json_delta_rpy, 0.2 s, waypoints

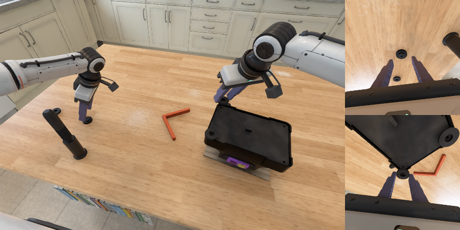R 619 -38 169, 36 21 -91, -50 87 0, 39. L 514 493 55, -11 41 -90, -97 -26 0, 57. Base. Head 15 47. Camera 147 21 551, 66 18 -73, 26 -97 0

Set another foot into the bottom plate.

{"right": {"position": {"x": 0.2, "y": -0.2, "z": 0.2}, "rotation": {"roll": 0.2, "pitch": 0.1, "yaw": 0.0}, "grip": 0.00}, "left": {"position": {"x": -0.3, "y": 1.0, "z": -3.0}, "rotation": {"roll": -0.1, "pitch": -0.2, "yaw": -0.2}}, "base": {"forward": 0.0, "left": -0.1, "turn_left": 0.0}}
